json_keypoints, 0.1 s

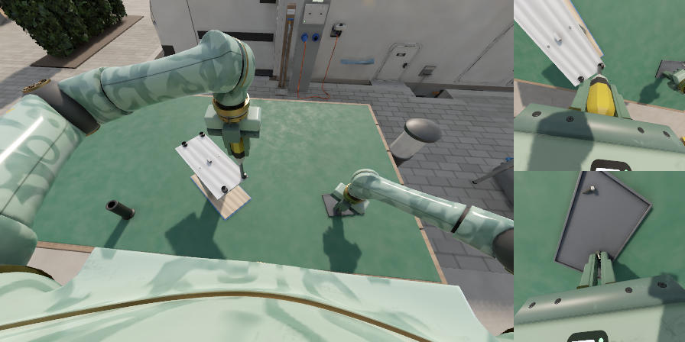R 393 -297 15, 0 0 -100, -64 -77 0, 8. L 395 81 333, 1 -1 -100, 1 -100 1, 33. Base. Head 5 57. Camera 112 7 676, 54 5 -84, 9 -100 0
{"right": {"points": [392.8, -297.2, 135.0, 402.0, -286.1, 15.1, 384.2, -307.7, 15.0]}, "left": {"points": [393.5, 81.9, 452.9, 395.2, 54.7, 333.0, 394.8, 107.4, 332.7]}, "base": [0.0, 0.0, 0.000], "head": [0.094, 0.991]}

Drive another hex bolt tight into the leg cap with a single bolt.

{"right": {"points": [392.8, -297.2, 134.6, 402.4, -285.8, 14.7, 383.9, -308.1, 14.6]}, "left": {"points": [394.3, 81.6, 452.4, 395.7, 70.8, 332.5, 395.6, 90.8, 332.4]}, "base": [-0.1, -0.1, 0.000]}
